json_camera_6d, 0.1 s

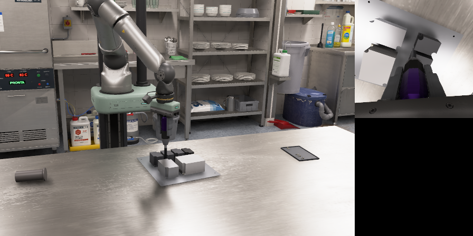R -46 51 1383, 0 95 31, -77 -20 61, 31. Base. Camera 595, 2 -96 -29
{"arm": {"position": [-0.046, 0.051, 1.383], "rotation": [-0.641, 0.240, -0.729, -0.767, -0.203, 0.609], "gripper": 0.031}, "base": [0.000, 0.000, 0.000]}

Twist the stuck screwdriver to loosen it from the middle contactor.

{"arm": {"position": [-0.045, 0.047, 1.385], "rotation": [-0.201, 0.295, -0.934, -0.980, -0.065, 0.190], "gripper": 0.000}, "base": [0.000, 0.000, 0.000]}
